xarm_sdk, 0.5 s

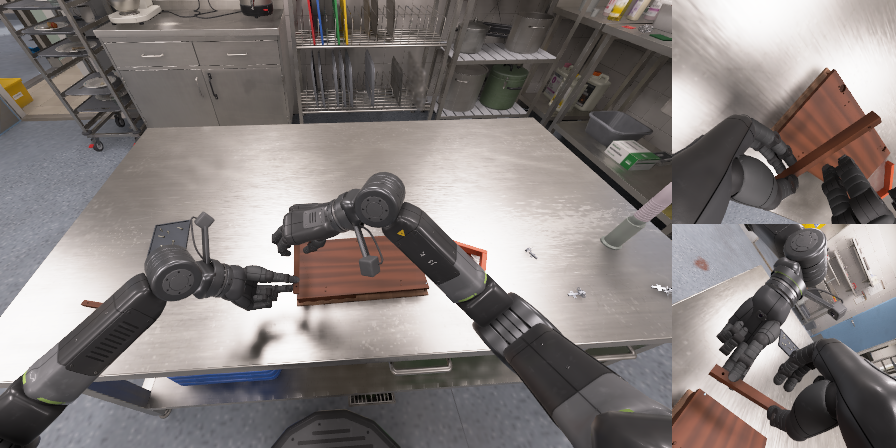R 446 51 148, 29 22 -93, -6 97 22, 24, tips 15 28 124, 24 66 125, 6 67 125, -10 40 66, -21 39 60. L 400 67 97, 5 -97 -23, -29 -23 93, 6, tips 16 -36 124, 24 -57 125, 5 -57 125, -10 -43 56, -22 -42 51. Base. Camera 100 -4 604, 67 -5 -74, -6 -100 0
right.set_servo_cartesian([445.6, 51.1, 148.1, 166.9, 16.9, 179.6])
right.set_gripper_position(211)
right.move_thumb(15.1, 27.7, 124.4)
right.move_index(23.6, 66.5, 125.5)
right.move_middle(6.2, 66.5, 125.1)
right.move_ring(-9.8, 40.1, 65.9)
right.move_little(-21.5, 38.9, 59.8)
left.set_servo_cartesian([400.2, 67.1, 97.4, 103.6, -16.8, -1.3])
left.set_gripper_position(53)
left.move_thumb(15.6, -35.9, 124.0)
left.move_index(23.7, -57.0, 125.1)
left.move_middle(5.5, -56.7, 125.2)
left.move_ring(-10.1, -43.0, 56.0)
left.move_little(-21.8, -41.8, 50.5)
base.move(0.0, 0.0, 0.0)

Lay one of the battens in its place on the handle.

right.set_servo_cartesian([446.4, 51.9, 145.1, 166.9, 17.1, 179.5])
right.set_gripper_position(213)
right.move_thumb(15.1, 27.8, 124.3)
right.move_index(23.6, 66.7, 125.5)
right.move_middle(6.4, 67.0, 125.3)
right.move_ring(-9.8, 40.2, 65.8)
right.move_little(-21.3, 38.9, 60.0)
left.set_servo_cartesian([400.0, 66.8, 97.5, 103.6, -16.8, -0.8])
left.set_gripper_position(0)
left.move_thumb(15.6, -49.8, 119.0)
left.move_index(22.1, -49.8, 122.5)
left.move_middle(5.3, -50.7, 122.6)
left.move_ring(-9.8, -43.4, 55.6)
left.move_little(-21.5, -41.8, 50.5)
